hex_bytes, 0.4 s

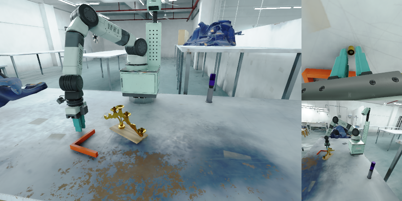R -344 380 613, -1 100 0, 11 0 99, 20. Camera 401, 0 36 93, 100 0 0

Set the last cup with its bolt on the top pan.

800800800800800800DAF
